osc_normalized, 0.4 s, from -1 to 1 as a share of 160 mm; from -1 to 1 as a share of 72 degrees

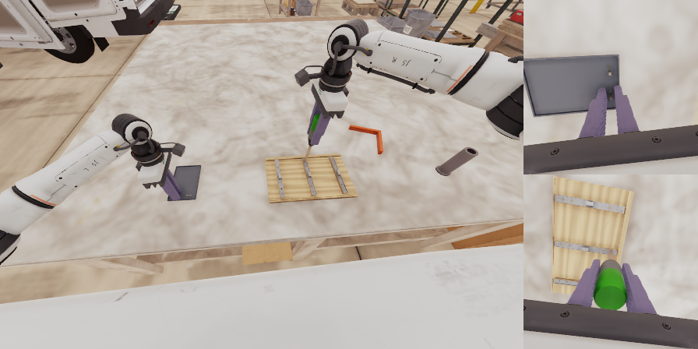R 545 -219 152, 1 2 -100, 100 -1 1, 37. L 454 254 17, -12 -1 -99, -99 -7 13, 14. Base. Camera 140 -8 548, 56 -6 -82, -11 -99 0

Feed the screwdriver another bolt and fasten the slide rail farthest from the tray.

[0.000, -0.004, -0.009, 0.000, 0.000, 0.000, 0.57, 0.001, -0.001, -0.003, 0.002, 0.001, 0.000, 0.82, 0.000, 0.000, 0.000]
